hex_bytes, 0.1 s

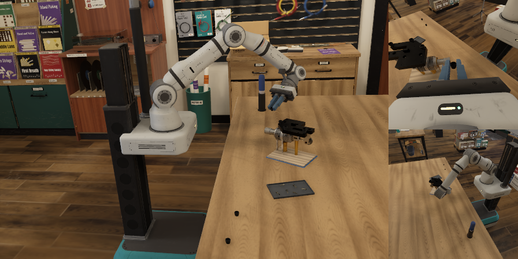R 313 586 1654, -62 48 -63, -71 1 71, 15. Base. Camera 758, -3 38 93, 100 7 0

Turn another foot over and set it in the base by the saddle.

84772D8629588D6795FEE800800800
